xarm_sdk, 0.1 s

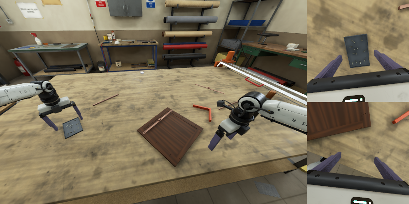R 496 -264 835, 0 0 -100, 59 -81 0, 128. L 467 624 808, 0 0 -100, 78 -62 0, 124. Base. Camera 154 17 1315, 77 15 -62, 20 -98 0
right.set_servo_cartesian([495.7, -263.9, 834.6, 179.9, -0.1, 36.3])
right.set_gripper_position(850)
left.set_servo_cartesian([466.8, 624.3, 807.6, -179.9, 0.2, 51.6])
left.set_gripper_position(824)
base.move(0.0, 0.0, 0.0)

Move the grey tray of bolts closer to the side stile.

right.set_servo_cartesian([495.6, -263.9, 834.7, 179.9, -0.1, 36.3])
left.set_servo_cartesian([468.2, 624.7, 791.2, -180.0, 0.1, 51.6])
left.set_gripper_position(791)
base.move(0.0, 0.1, 0.0)
